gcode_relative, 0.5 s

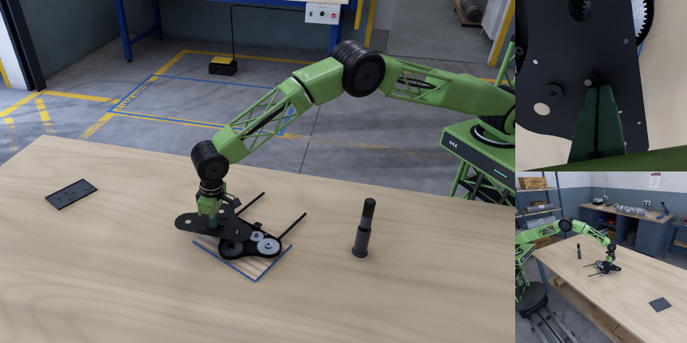R 1122 -79 59, 1 0 -100, 66 75 0, 1. Base. Camera 1393 799 923, -35 -73 -59, -91 43 0

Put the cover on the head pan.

G91 G1 X-8.5 Y2.4 Z-0.1 A-0.3 B0.2 C11.9 S0.0
